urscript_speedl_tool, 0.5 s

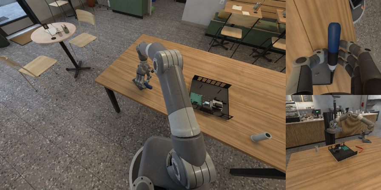R 15 716 595, 5 92 -38, -73 -23 -65, 26, tips 0 -26 175, 30 23 178, 0 23 178, -30 23 178. Base. Head 12 56. Camera 787, 0 83 56, 100 0 0

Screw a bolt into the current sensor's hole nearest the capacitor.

speedl(in_tool([0.010, -0.026, -0.041, 0.00, 0.00, 0.00]), a=5)
rq_move(236)
set_thumb([0.000, 0.000, 0.000])
set_index([0.000, 0.000, 0.000])
set_middle([0.000, 0.000, 0.000])
set_ring([0.000, 0.000, 0.000])
set_base([0.000, 0.000, 0.000])
set_head([0.00, 0.00])
